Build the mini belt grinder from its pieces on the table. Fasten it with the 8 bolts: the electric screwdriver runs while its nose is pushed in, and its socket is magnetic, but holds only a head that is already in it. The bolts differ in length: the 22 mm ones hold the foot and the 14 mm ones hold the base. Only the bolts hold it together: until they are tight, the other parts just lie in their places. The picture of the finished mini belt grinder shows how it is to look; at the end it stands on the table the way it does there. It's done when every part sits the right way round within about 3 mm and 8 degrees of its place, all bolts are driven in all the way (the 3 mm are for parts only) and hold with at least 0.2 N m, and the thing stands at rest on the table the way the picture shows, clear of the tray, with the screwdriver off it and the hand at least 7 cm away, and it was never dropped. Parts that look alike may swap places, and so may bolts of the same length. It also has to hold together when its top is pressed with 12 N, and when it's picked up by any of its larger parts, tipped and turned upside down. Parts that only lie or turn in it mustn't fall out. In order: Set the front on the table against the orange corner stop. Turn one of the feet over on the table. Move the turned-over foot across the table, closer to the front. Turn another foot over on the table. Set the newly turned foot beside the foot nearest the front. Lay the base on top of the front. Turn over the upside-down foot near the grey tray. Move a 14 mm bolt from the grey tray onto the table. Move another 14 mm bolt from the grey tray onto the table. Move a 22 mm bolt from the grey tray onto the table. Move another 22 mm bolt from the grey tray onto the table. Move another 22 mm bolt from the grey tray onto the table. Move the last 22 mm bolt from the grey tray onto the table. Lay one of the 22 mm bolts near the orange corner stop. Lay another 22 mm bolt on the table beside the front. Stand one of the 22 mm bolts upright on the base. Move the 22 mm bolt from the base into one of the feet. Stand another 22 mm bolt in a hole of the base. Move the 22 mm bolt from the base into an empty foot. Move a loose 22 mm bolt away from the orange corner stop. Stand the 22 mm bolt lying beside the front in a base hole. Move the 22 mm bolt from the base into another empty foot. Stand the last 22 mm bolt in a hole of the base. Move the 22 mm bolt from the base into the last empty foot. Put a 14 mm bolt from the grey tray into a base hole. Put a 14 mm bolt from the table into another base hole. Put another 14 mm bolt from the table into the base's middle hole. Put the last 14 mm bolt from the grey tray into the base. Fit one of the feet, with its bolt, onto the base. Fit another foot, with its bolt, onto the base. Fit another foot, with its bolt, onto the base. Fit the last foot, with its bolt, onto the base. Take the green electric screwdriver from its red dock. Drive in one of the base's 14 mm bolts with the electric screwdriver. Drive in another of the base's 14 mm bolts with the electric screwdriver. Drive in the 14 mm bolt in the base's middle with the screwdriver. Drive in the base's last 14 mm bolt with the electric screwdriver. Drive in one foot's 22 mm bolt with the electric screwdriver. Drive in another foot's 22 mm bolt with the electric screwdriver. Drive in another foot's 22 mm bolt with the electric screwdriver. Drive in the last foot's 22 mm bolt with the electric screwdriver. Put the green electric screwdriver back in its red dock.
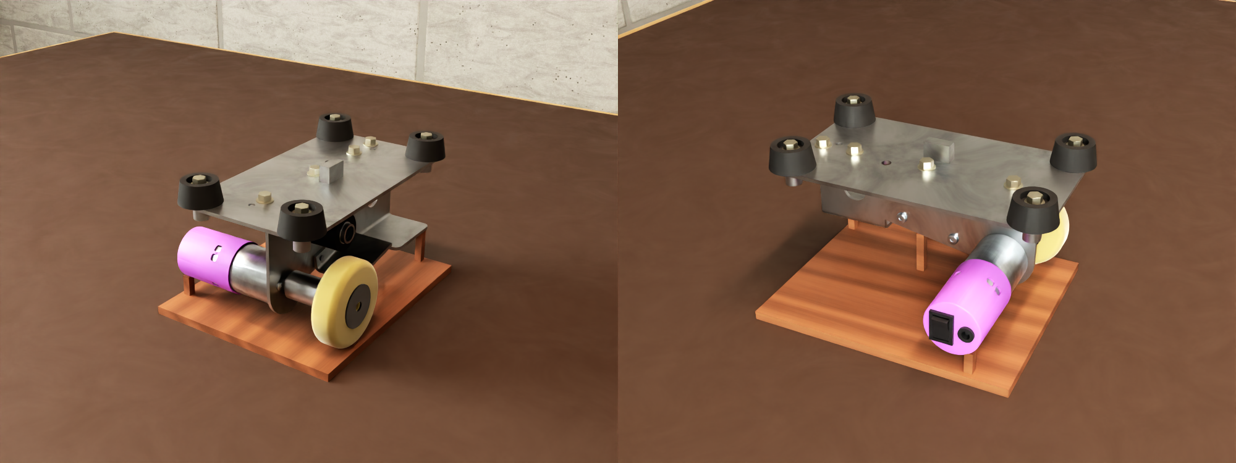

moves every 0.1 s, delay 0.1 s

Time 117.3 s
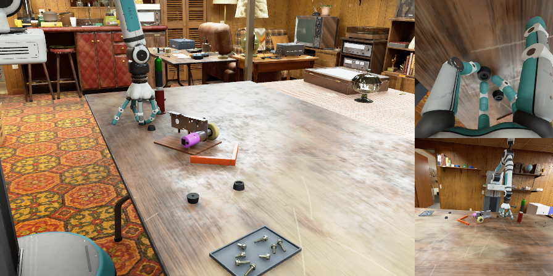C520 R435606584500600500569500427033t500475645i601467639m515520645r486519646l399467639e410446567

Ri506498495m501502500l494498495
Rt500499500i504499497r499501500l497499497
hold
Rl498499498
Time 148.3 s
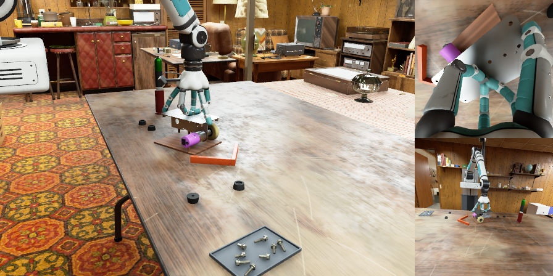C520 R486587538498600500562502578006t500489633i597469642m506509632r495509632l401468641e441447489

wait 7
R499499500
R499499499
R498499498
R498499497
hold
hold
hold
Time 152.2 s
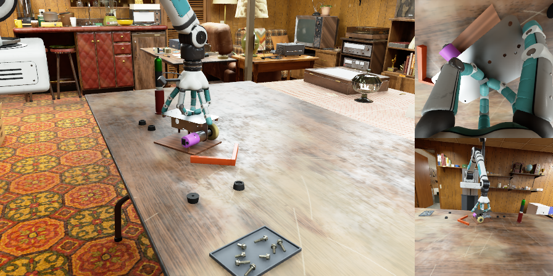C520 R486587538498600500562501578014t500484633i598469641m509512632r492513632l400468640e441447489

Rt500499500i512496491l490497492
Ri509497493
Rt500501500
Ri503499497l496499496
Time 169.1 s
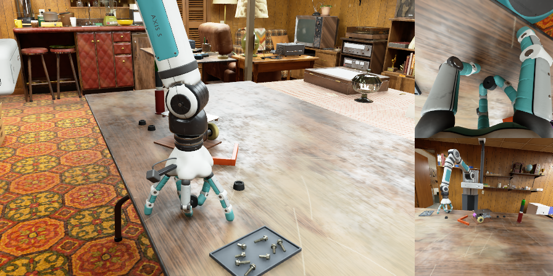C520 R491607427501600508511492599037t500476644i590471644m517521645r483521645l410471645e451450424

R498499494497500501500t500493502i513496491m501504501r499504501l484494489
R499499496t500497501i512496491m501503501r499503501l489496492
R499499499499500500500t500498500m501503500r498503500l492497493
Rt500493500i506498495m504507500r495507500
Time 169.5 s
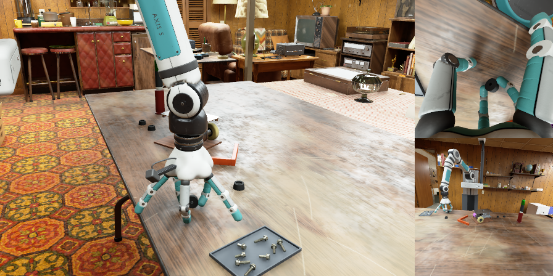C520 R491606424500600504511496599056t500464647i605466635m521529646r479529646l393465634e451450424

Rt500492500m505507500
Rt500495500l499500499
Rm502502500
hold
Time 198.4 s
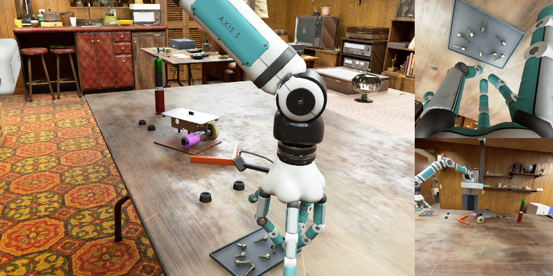C520 R535596384500600501600500507018t500483647i612464630m510514647r490514647l387464629e457471405

R488499506500542500500
R487499506500545500500
R486500506500545500500
R486500506500545500500
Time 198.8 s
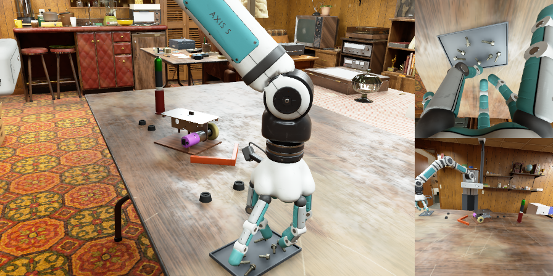C520 R531596386500600501587500450018t500483647i612464630m510514647r490514647l387464629e456467406

R486501505500545500500
R486501505500545500500
R486500506500546500500
R486499506500546500500
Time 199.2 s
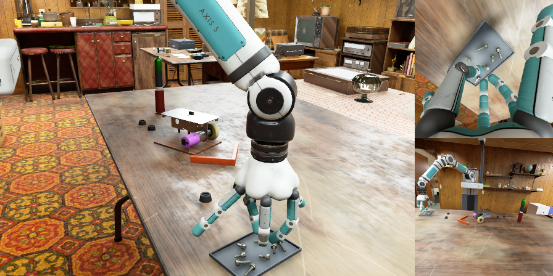C520 R525597388500600500537500407018t500483647i612464630m510514647r490514647l387464629e454462407

R486500506500545500500
R487499506500545500500
R486500507501546500500
R486500506501546500500
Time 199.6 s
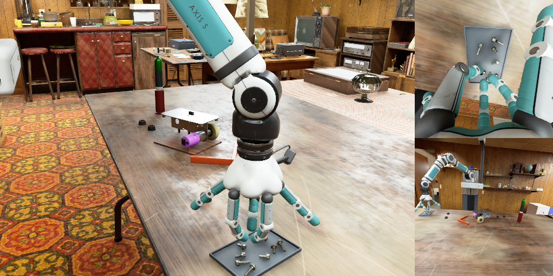C520 R520597390500600500470500405018t500483647i612464630m510514647r490514647l387464629e453459408

R486501505500545500500
R487501504500545500500
R487500505500545500500
R487499505500541501500
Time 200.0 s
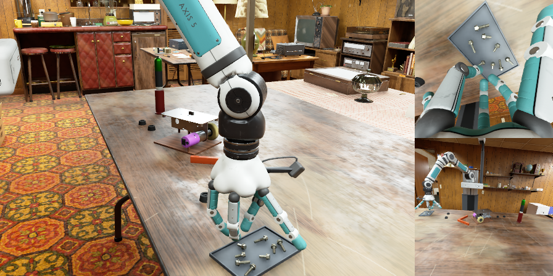C520 R514598392500600500417500444018t500483647i612464630m510514647r490514647l387464629e452456408

R489499504500536501500
R491499503500527500500
R493499502500519500500
R496499501500510500500
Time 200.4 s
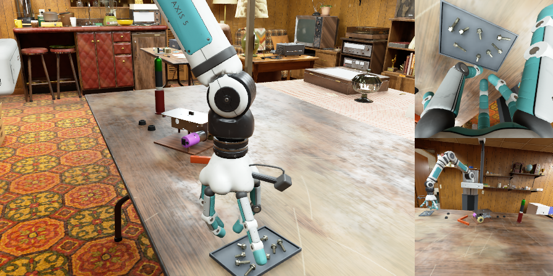C520 R510598394500600500400500494018t500483647i612464630m510514647r490514647l387464629e451453409

hold
hold
hold
hold
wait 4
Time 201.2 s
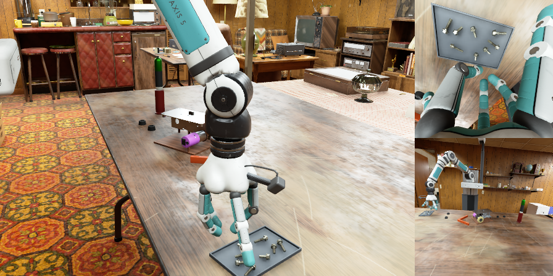C520 R509598394500600500400500503018t500483647i612464630m510514647r490514647l387464629e450453409

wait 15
R502501497
R506503492
R510507487
R514510484500499500500
R512512486
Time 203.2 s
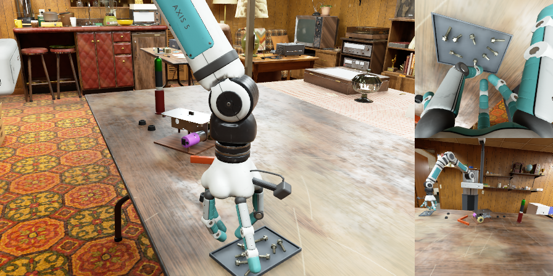C520 R512599391500600500400500503018t500483647i612464630m510514647r490514647l387464629e452456407

R507513492499499499500
R502511497
R500507500
R500503500
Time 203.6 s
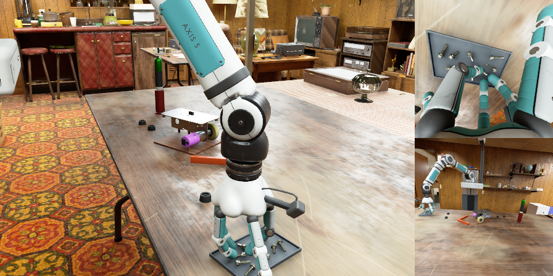C520 R516605387500600500400500502018t500483647i612464630m510514647r490514647l387464629e454463405

hold
R499500500
R499500500
hold
Rt500499500
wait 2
R499499500
Rt500502500m499498500r501498500
Rt500505500m497496500r503496500
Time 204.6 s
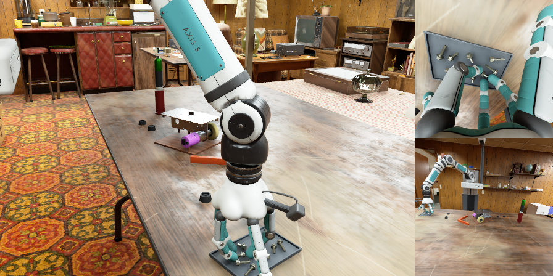C520 R516606387500600500400500502018t500483647i612464630m510514647r490514647l387464629e454464405

R499497500
R499500500t500505500m497496500r503496500
Rt500505500m497495500r503495500
Rt500503500m499499500r502497500
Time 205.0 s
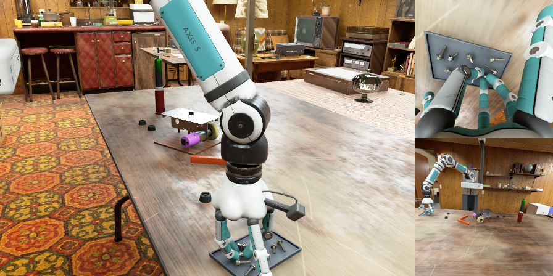C520 R516606387500600500400500502008t500488647i612464630m507510647r493510647l387464629e454464405

Rt500503498m498498498r502498498l502500502
R499500501t500505496i497501503m497496496r503496496l506502505
Ri494502505
R499499500i493502506m497498498r503498498l506502505
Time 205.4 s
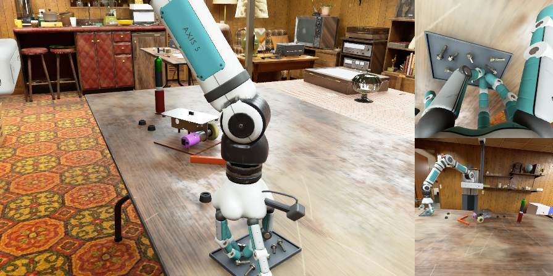C520 R516606387500600500400500502005t500489646i611464631m507508646r494508646l390465632e454464405

Ri494502505l506502505
Ri494502504l506502505
Ri496501503l506502504
Ri497501502l506502504
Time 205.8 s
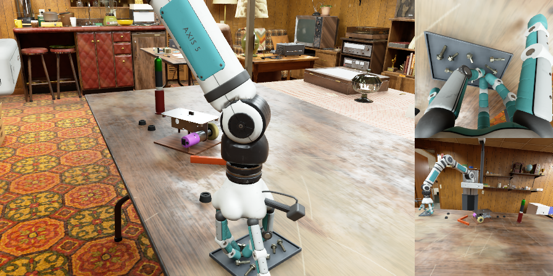C520 R516606387500600500400500502005t500490646i604466637m506508646r494508646l396467637e454464405

Ri496502503l505501503
R499494500i497501502l506502503
R499488500500499500500
R499486502500492500500i499500501l504501502
R498489504500483500500
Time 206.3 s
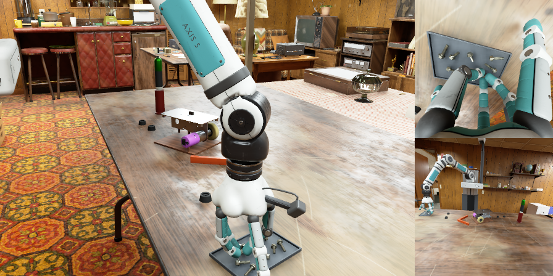C520 R516604387500600500400500501005t500490646i599468640m506508646r493508646l405469642e454462405

R497494505500473500500
R497498506500465500500i503499498
R497499507500461500500
R497499508500461500500
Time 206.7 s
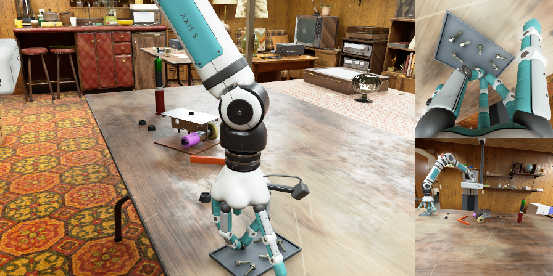C520 R515601389500600500407500464005t500490646i599468641m507508646r493508646l407469643e453459406

R496499507500461500500
R497499506500461500500
R497499506500461500500
R497499506500462501500m496499498
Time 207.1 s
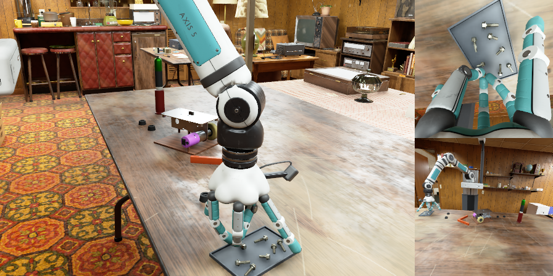C520 R514601391500600500436500423005t500490646i602467639m507508646r493508646l407469643e453458408

R497499506500462500500
R497500507501461500500r504498498
R497500507501461500500
R498500507500461500500
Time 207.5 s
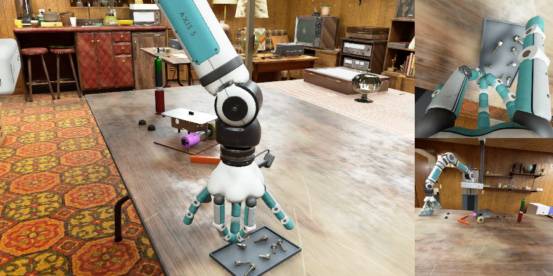C520 R513601394500600500496500400005t500490646i602467639m506509646r493508646l407469643e453458409

R498499506500461500500
R497499506500461500500m496498498
R497499506500461500500
R497500507500461500500
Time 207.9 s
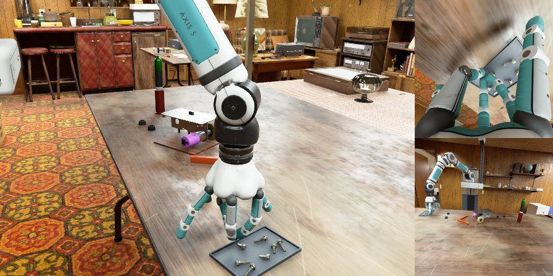C520 R513602397500600500551500414005t500490646i602467639m506509646r494508646l407469643e453457410

R497499506500461500500
R497499506500461500500
R497499506500461500500
R497499506500461500500
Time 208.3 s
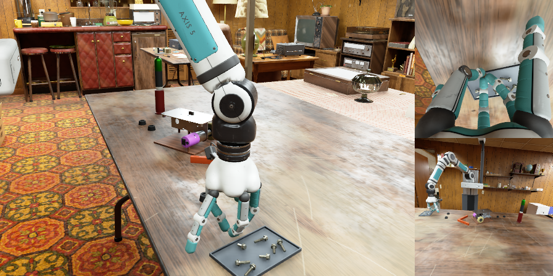C520 R512602400500600500590500457005t500490646i602467639m506509646r494508646l407469643e453457412

R497499506500461500500
R497499507500461500500
R497499507500461500500
R497498506500461500500r505498497
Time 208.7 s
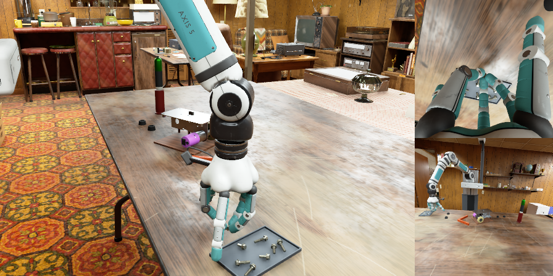C520 R511602402500600500599500514005t500490646i602467639m506509646r494508646l407469643e453456413

R497499506500462500500
R497499506500462500500
R496499506500461500500
R496499506500461500500
